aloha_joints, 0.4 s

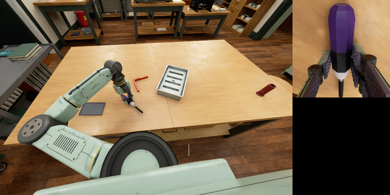R joints -70 83 87 114 -100 -97 93, 614 56 789, -20 -18 -96, 65 -76 0, 30. Torso joints 618. Base. Head -8 54. Camera 228 -10 1338, 58 -8 -81, -14 -99 0
[-1.221, 1.442, 1.515, 1.998, -1.747, -1.692, 1.631, 0.25, 0.618, 0.000, 0.000, 0.000, -0.138, 0.942]

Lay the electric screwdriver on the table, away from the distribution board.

[-1.220, 1.440, 1.518, 1.999, -1.742, -1.691, 1.629, 0.00, 0.618, 0.000, 0.000, 0.000, -0.138, 0.941]
